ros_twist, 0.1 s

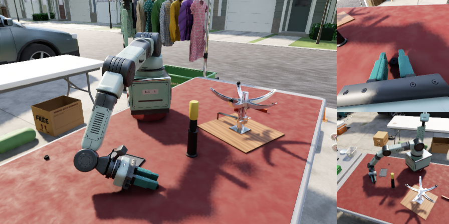R -55 -606 26, 92 -19 -35, -21 -98 0, 27. Camera -134 -1239 548, 18 90 -40, 98 -19 1

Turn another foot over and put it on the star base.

twist: {linear: {x: 0.001, y: 0.000, z: -0.021}, angular: {x: 0.00, y: 0.00, z: 0.00}}
gripper: {position: 0.027}
